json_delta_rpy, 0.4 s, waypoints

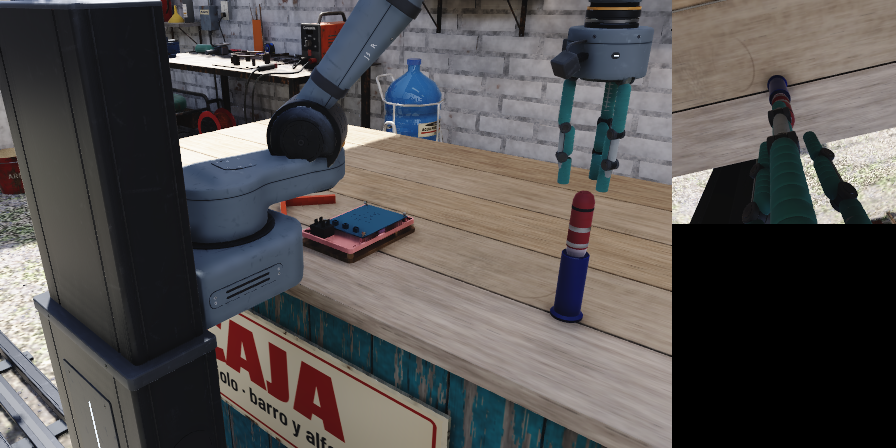R 447 -346 988, 0 0 -100, 51 -86 0, 46. Base. Camera -356 -622 1242, 67 64 -38, 69 -73 -2

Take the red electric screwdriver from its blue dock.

{"arm": {"position": {"x": 0.5, "y": -1.0, "z": -78.1}}, "base": {"forward": 0.0, "left": 0.1, "turn_left": 0.0}}
